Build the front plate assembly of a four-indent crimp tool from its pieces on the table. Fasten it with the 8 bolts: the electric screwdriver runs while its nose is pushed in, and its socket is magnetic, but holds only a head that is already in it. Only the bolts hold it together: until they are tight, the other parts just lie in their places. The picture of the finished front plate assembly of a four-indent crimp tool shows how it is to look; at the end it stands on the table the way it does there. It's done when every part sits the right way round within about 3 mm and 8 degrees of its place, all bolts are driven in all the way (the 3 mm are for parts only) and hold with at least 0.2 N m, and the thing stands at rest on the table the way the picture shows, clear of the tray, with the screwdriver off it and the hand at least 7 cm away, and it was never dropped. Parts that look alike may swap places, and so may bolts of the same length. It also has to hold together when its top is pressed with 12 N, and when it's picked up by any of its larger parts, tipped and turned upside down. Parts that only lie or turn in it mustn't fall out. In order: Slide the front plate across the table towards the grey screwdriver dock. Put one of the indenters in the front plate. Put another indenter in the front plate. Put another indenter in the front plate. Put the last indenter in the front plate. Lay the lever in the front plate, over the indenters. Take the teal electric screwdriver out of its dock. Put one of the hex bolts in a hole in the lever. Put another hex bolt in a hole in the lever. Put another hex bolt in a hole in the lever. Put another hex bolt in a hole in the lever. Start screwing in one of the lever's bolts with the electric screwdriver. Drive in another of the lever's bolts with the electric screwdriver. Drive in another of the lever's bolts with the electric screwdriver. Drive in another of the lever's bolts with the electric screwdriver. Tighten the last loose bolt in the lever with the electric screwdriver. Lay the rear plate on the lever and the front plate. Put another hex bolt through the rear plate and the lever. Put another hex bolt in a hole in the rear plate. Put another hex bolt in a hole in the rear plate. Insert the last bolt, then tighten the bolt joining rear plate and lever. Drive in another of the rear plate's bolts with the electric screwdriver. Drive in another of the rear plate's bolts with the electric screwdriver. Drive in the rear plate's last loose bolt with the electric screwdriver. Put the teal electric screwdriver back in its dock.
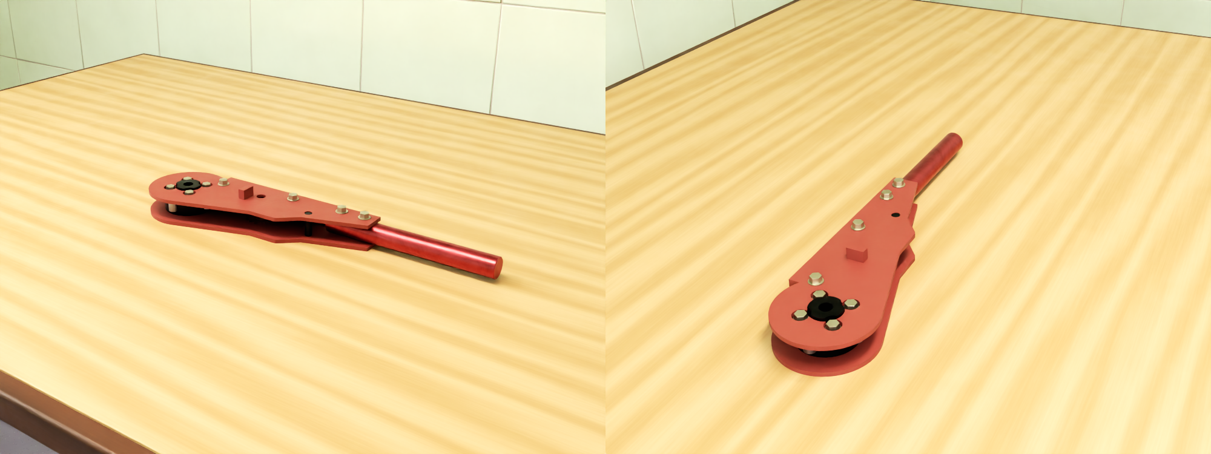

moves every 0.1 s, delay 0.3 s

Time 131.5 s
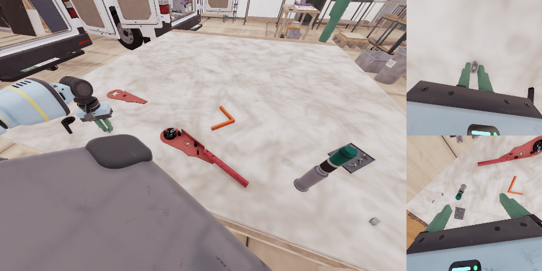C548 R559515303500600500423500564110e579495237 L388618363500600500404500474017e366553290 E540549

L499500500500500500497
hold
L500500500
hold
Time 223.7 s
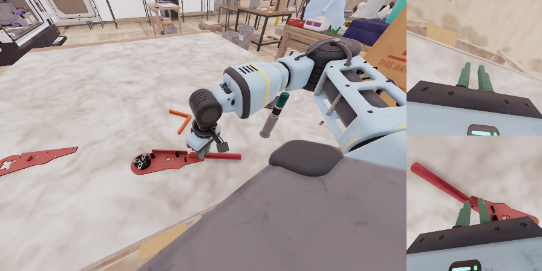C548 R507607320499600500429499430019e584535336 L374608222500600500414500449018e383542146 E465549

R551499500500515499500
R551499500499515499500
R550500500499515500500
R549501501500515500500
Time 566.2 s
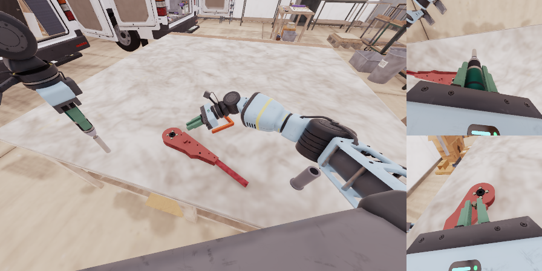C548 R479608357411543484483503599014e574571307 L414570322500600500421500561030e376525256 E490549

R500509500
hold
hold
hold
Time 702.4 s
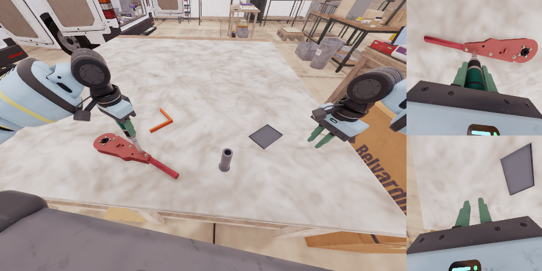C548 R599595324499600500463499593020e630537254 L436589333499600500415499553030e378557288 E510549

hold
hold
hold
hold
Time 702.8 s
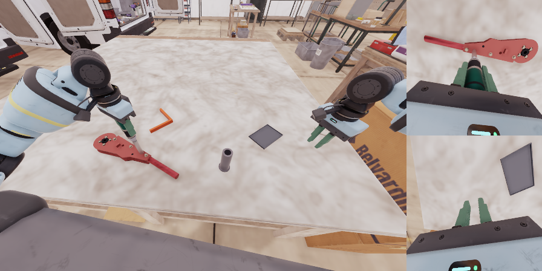C548 R599595324499600500463499593020e630537254 L436589333500600500415500552030e381564288 E510549

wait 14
L500501500e498497499
L500493500e496489501
L501487499e496484502
L502483498e497483503
L508484494e499484504
L515492490e502488505
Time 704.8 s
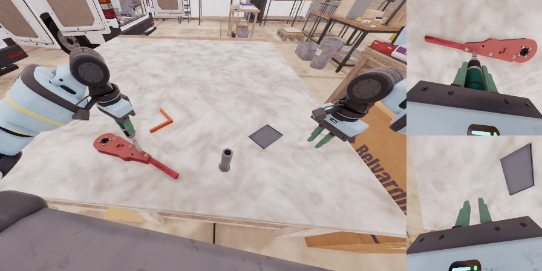C548 R599594324499600500463500593020e630537253 L436588332500600500415500552030e380562288 E510549

L516499491e502491504
L511504494
L505504497
L502501499
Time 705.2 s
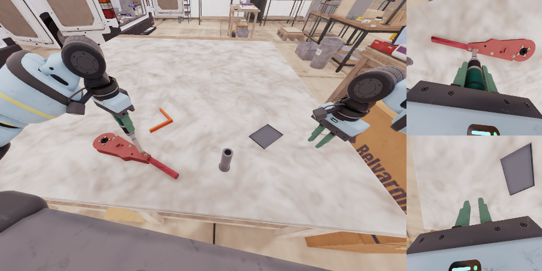C548 R599594324499600500463500593020e630537253 L440582329499600500415499552030e380555290 E510549

hold
hold
hold
hold
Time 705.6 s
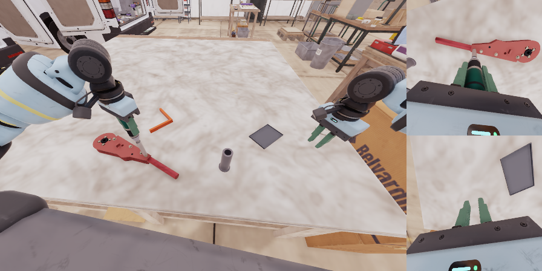C548 R599594324499600500463500593020e630537253 L442583328500600500415500552030e381555290 E510549

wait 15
L500500500
L500502500
L500505500
L500506500
L500506500
L500505500
L500504500
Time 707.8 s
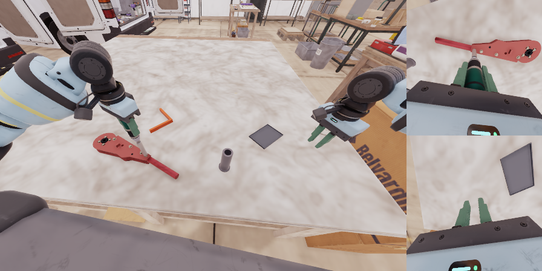C548 R598594324499600500463500593020e630537253 L442585328500600500415500552030e381555290 E510549

L500505500
L500505500
hold
L500505500
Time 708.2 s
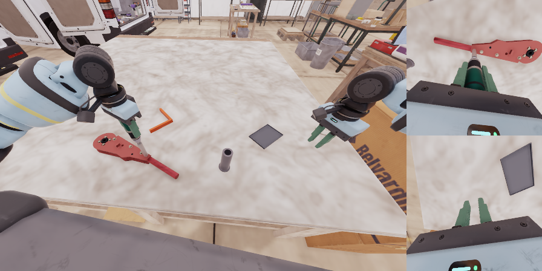C548 R598594324499600500463500593020e630537253 L442586329499600500415499552030e380556289 E510549

hold
L500505500
L500505500
L500505500
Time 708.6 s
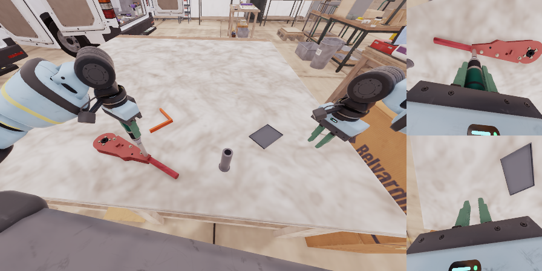C548 R598594324499600500463500593020e630537253 L442587329499600500415499552030e380556289 E510549

L500505500
L500505500
L500505500
L500505500
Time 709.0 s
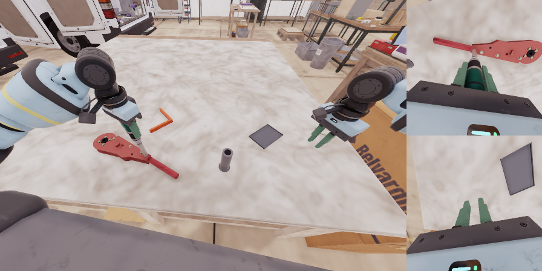C548 R598594324499600500463500593020e630537253 L442587329499600500415499552030e380556289 E510549

L500505500
L500505500
L500506500
hold
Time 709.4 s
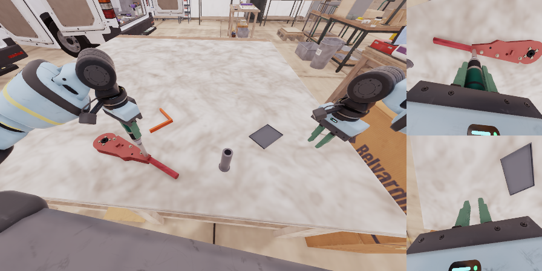C548 R598594324499600500463500593020e630537253 L442588329499600500415499552030e380557289 E510549

hold
hold
L500505500
L500506500
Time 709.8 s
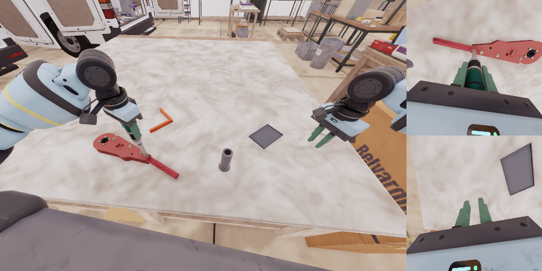C548 R598594324499600500463500593020e630537253 L442588329499600500415499552030e380557289 E510549

hold
hold
hold
L500505500
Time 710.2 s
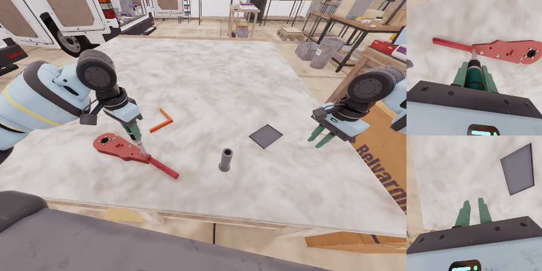C548 R598594324499600500463500593020e630537253 L442588329499600500415499552030e380557289 E510549

L500506500
hold
hold
hold
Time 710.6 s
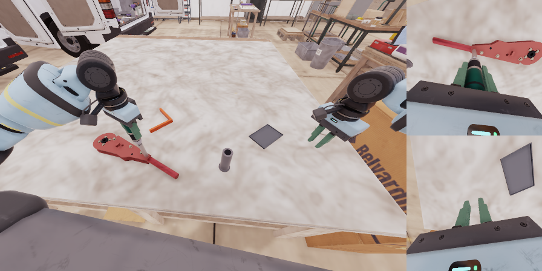C548 R598594324499600500463500593020e630537253 L442589329500600500414500551030e380557289 E510549

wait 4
Le515539500
hold
hold
hold
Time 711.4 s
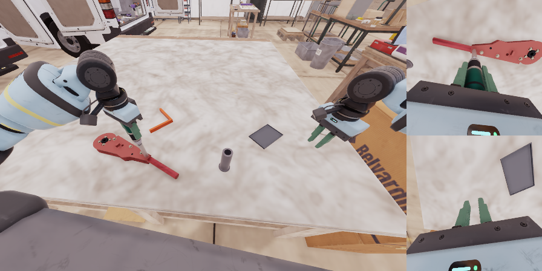C548 R598594324499600500463499593020e630537253 L442589329500600500415499552030e380557289 E510549

hold
hold
hold
hold
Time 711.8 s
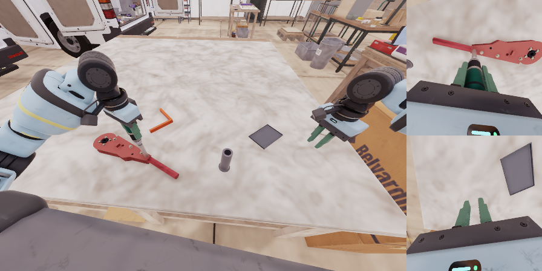C548 R599595324499600500463499593020e630537254 L442589329500600500415500552030e384567290 E510549

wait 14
L501502500
L501494500e498491502
L501486500e496483503
L500478500e495479503
L499474500e497478504
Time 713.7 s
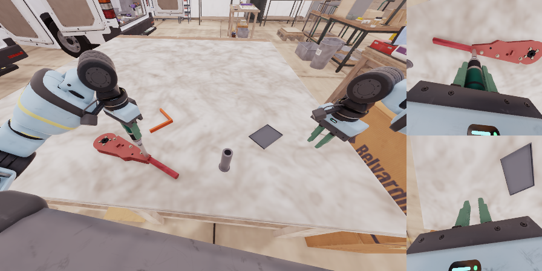C548 R599595324499600500463500593020e630537253 L442588329499600500415499552030e384566290 E510549

L499478500e498480503
L500484500
L500491500
hold
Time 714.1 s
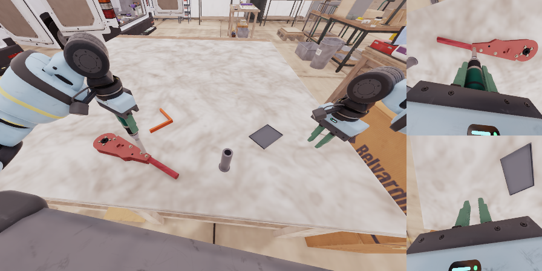C548 R599594324499600500463500593020e630537253 L442580329500600500415500552030e383558291 E510549

hold
hold
hold
hold
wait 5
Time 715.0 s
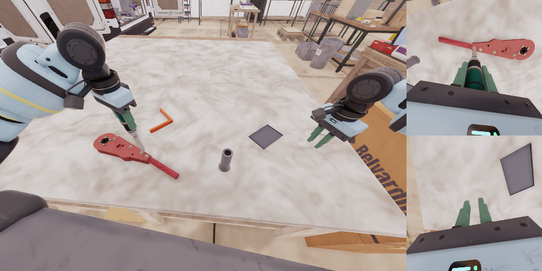C548 R599595324499600500463500593020e630537253 L442577329500600500415500552030e383555292 E510549

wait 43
L500493500e498491501
L500482500e498481502
L507471499e503474506
L517466497500498500500e510469511
L530473496500496500500e517469514
Re500500500 L541485496500494500500e522470516
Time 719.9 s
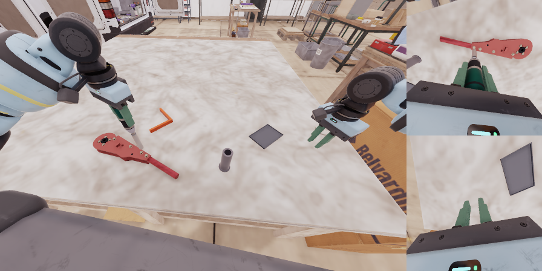C548 R599594324499600500463500593020e630537253 L442572329499600500415500552030e383551292 E510549

L548495496500493499500e525470516
L549500495500493499500e528471515
L549497495501493499500e531467512
Re500499500 L549498495500493500500e535472512
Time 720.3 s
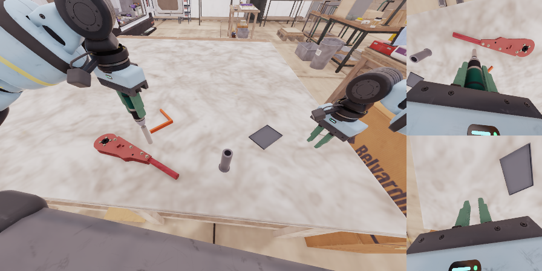C548 R599595324499600500463500593020e630536253 L456563327499600500411499546030e389538298 E510549

L549500495500497500500
L549502494500503500500
L550497495501510499500
L549502494500516499500e544497510
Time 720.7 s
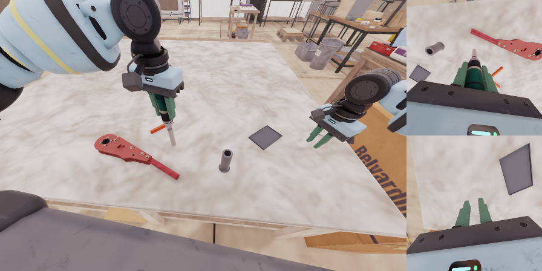C548 R599596324499600500463500593020e630536253 L477564325499600499407499537030e403525304 E510549

L549501495500519499500
L549500495500519500500
L547501495500518500500
L544501495500518500500
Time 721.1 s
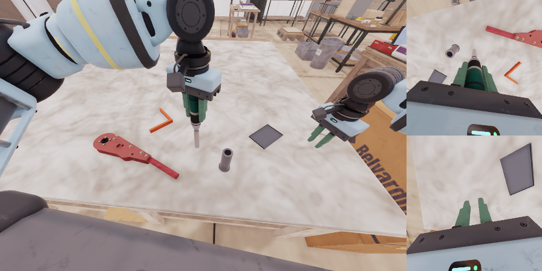C548 R599594324499600500463500593020e630537253 L499563322500600500415500553030e422524309 E510549

L536501496500515499500e534498498
L526501497501510499500
L514500499501506499500
L505502500
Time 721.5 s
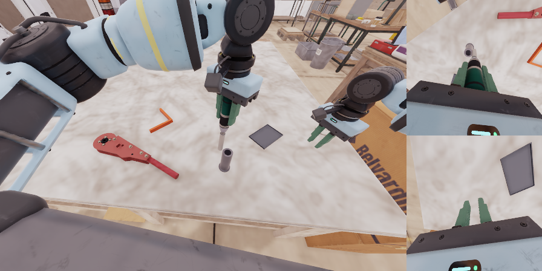C548 R598595324499600500463500593020e630537253 L518564320499600499432500574030e442524311 E510549

hold
hold
hold
hold
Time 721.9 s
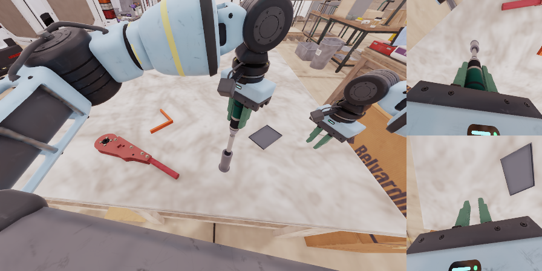C548 R599596324499600500463500593020e630538254 L524566320500600500438500578030e449525310 E510549

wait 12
L499505500
L498512500
L499520500
L500525500
L500528499
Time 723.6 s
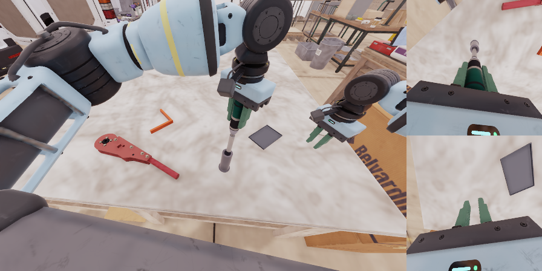C548 R599596324499600500463500593020e630538254 L524567320500600500438500578030e448526311 E510549

L500528499
L500528500
L500527500e499512501
L500524500
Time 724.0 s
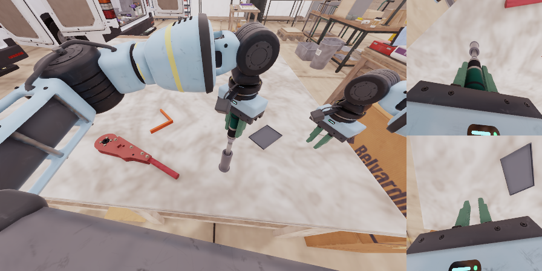C548 R599596324499600500463500593020e630538254 L524577320500600500438500578030e447532312 E510549

L500520500
L499513500
L499504500
hold
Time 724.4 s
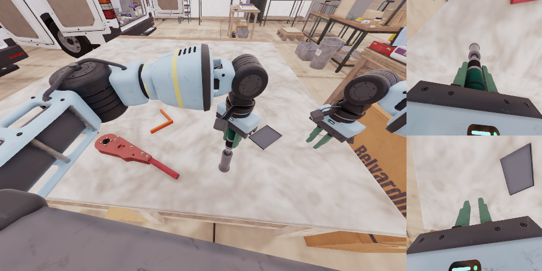C548 R599597325499600500463499593020e630538254 L524589321500600500438500578030e447538312 E510549

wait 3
L500501500
L500503500
L500504500
L501504500
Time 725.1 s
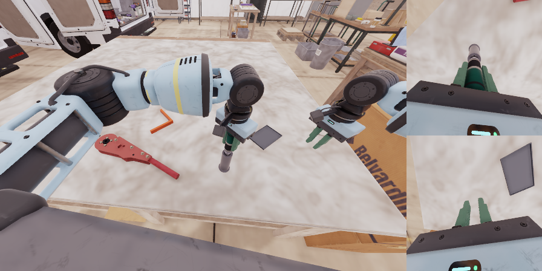C548 R599597325499600500463500593020e630538254 L524593320500600500438500578030e447540313 E510549

L501504500
L500505500
L500505500
L500505500
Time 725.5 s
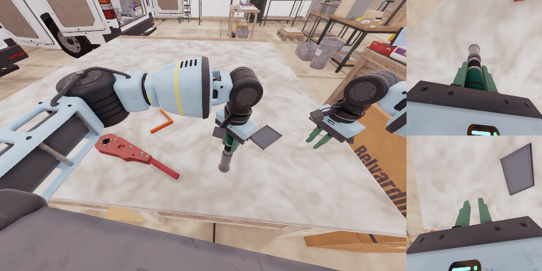C548 R599597325499600500463500593020e630538254 L524595321500600500438500578030e447541313 E510549

hold
L500499500
hold
hold
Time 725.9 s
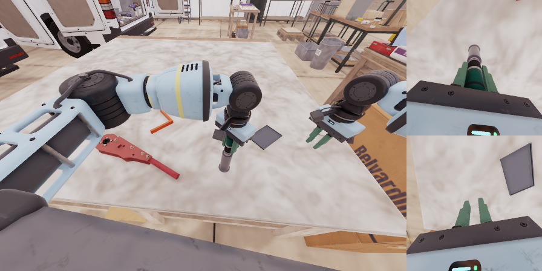C548 R599597325499600500463500593020e630538254 L524597321500600500438500578030e447542313 E510549

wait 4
L500500500500500500524
hold
hold
hold
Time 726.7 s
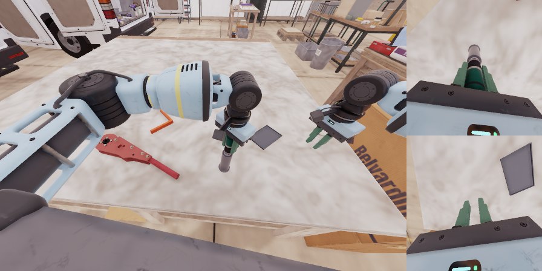C548 R599597325499600500463500593020e630538254 L524597321500600500438500578030e447542313 E510549

hold
hold
hold
hold
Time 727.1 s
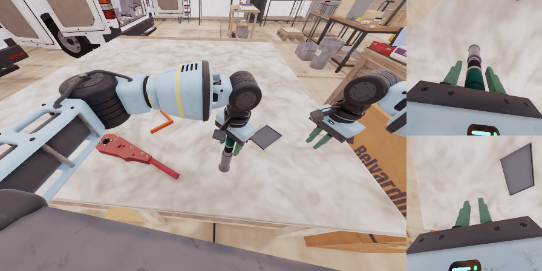C548 R599597325499600500463500593020e630538254 L524597321500600500438500578054e447542313 E510549

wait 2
L500499500
L500492500
L500481500
L500469500
L500461499
L500458499
L499460500e502477497
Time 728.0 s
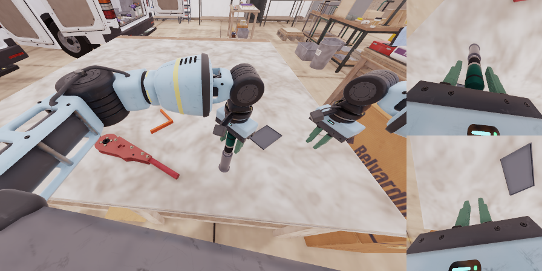C548 R599597325499600500463500593020e630538254 L524591321500600500438500578054e447540313 E510549

Re500500500 L499468500
L500477500
L500490500499500501500
hold
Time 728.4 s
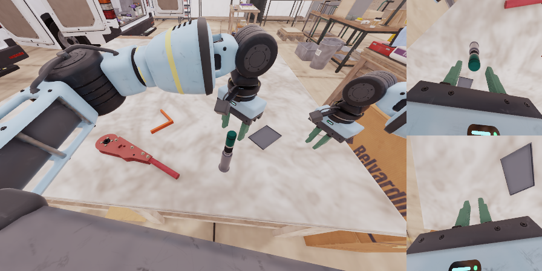C548 R599598325499600500463499593020e630539254 L523575321500600501438500578054e447533312 E510549

hold
L499501500
hold
hold
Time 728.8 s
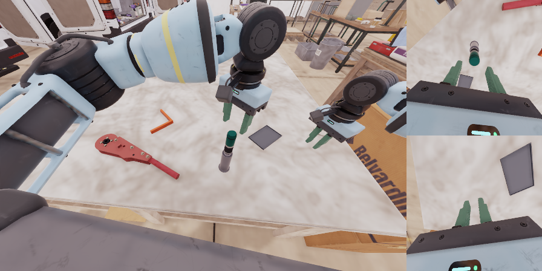C548 R599597325499600500463500593020e630538254 L524569321500600500438500578054e448529311 E510549

hold
hold
hold
hold
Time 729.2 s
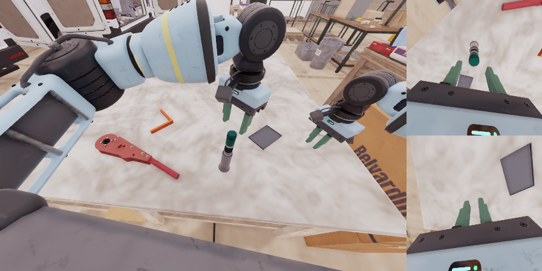C548 R599597325499600500463500593020e630538254 L523569321500600500438500578054e448529311 E510549

hold
hold
hold
hold
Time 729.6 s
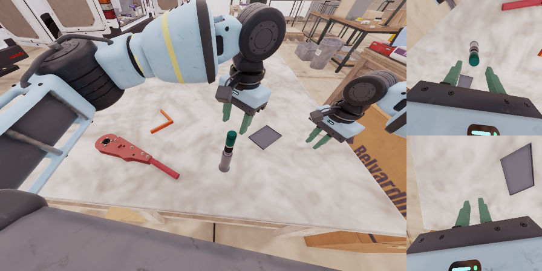C548 R599597325499600500463500593020e630538254 L523570321500600500438500578054e448529311 E510549

done
